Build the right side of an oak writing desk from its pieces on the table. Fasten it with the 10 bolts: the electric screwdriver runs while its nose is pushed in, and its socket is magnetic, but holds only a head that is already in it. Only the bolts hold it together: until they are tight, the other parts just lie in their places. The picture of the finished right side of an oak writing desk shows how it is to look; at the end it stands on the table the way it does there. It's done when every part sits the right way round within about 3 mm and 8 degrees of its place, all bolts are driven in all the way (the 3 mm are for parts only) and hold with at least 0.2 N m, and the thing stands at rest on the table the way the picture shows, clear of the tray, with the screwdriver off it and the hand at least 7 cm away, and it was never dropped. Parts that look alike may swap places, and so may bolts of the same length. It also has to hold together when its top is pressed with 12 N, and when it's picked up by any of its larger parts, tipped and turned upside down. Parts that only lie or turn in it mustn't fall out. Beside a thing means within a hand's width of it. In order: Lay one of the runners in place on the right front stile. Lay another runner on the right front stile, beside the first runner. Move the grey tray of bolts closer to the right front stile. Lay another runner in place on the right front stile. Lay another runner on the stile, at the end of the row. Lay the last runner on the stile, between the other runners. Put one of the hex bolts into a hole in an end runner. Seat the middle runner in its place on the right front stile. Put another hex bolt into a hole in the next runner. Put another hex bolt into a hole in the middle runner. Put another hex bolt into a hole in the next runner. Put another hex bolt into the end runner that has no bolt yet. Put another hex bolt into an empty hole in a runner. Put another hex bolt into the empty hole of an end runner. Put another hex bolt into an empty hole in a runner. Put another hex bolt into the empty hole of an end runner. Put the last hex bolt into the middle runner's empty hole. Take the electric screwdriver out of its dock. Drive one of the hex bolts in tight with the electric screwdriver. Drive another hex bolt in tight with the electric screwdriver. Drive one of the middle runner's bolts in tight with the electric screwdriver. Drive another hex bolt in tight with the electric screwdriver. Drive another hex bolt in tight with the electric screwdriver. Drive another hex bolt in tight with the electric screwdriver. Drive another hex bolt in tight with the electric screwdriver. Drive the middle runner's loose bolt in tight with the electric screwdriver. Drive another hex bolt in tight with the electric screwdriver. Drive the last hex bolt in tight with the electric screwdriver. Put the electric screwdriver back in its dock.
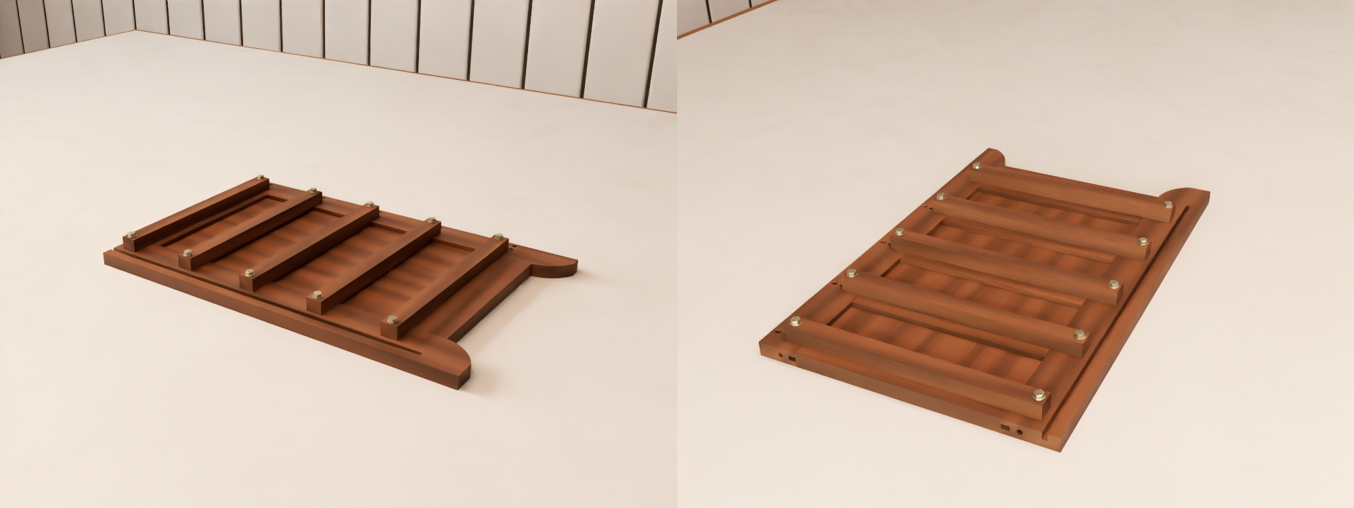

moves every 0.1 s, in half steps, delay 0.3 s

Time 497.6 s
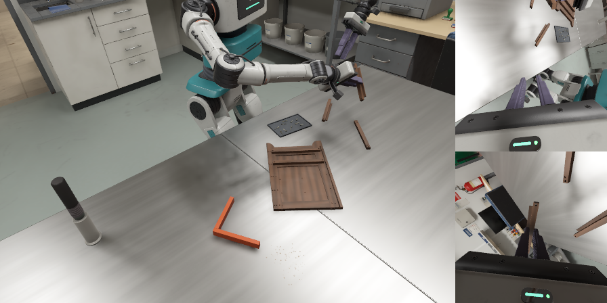C540 R613642513575545549436569534011e493598462 L616646581454579459423442474028e598588667

R448504424506524518500
R444506419506526521500
R443506418507526522500
R444506417507528522500
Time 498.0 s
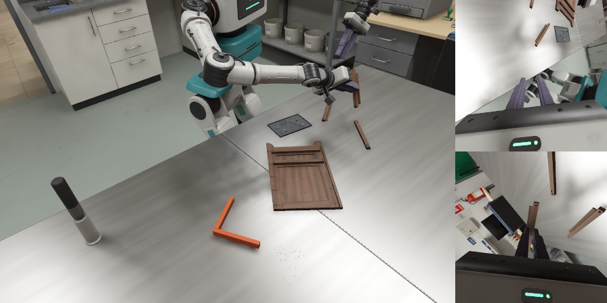C540 R605643502576549543435563542011e485594458 L616646581454579459423442474028e598588667

R444506417507528522500
R446506415507526522500
R446508415507526522500
R444506417507528522500
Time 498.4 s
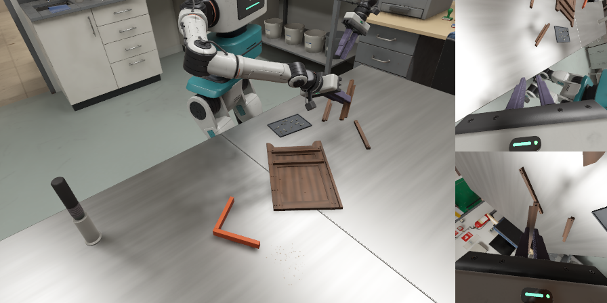C540 R592644484575559529437550559011e473583454 L616646581454579459423442474028e598588667

R443504418507528522500
R443504415507526522500
R445506414507526522500
R443508415506528521500
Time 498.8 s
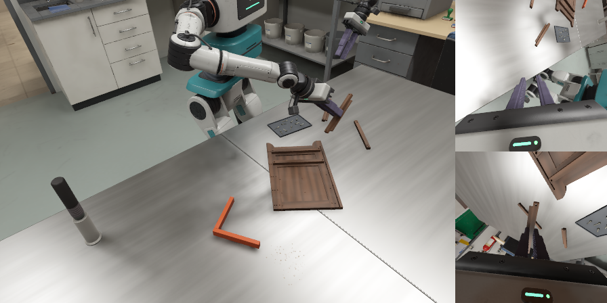C540 R580645465569570518444536575011e463577453 L616646581454579459423442474028e598588667

R441508416506528521500
R441508416507528522500
R443510415507528522500
R445512414507528522500e506488501
